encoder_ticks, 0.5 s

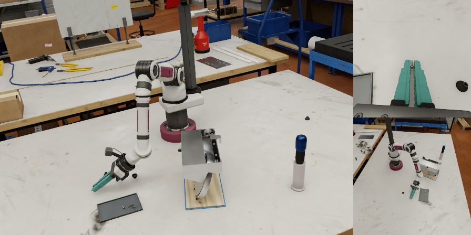R joints 38 60 99 -110 59 -42, 255 -436 25, -25 -78 -58, -95 31 0, 6. Camera 1382 -471 818, -85 29 -45, 37 92 -10
2483,2727,3178,800,2717,1575,6

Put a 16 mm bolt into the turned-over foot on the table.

2529,2578,3221,1037,2717,1359,0
